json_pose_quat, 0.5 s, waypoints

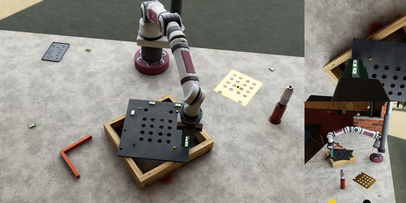R 514 200 93, -1 0 -100, 4 -100 0, 12. Camera 1135 170 966, -67 -10 -73, -15 99 0
{"arm": {"position": [0.514, 0.200, 0.093], "rotation": [0.002, 1.000, 0.019, -0.006], "gripper": 0.012}}

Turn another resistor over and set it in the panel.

{"arm": {"position": [0.517, 0.198, 0.085], "gripper": 0.000}}
